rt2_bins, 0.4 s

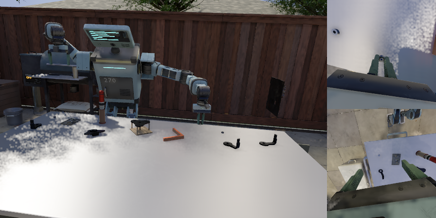R 326 -343 378, 0 0 -100, 0 100 0, 110. L 500 637 52, 0 0 -100, 0 -100 0, 15. Base. Camera 1846 391 522, -96 0 -28, -1 100 5

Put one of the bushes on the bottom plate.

0 128 128 128 128 128 128 0 138 61 146 128 128 128 233 128 128 128
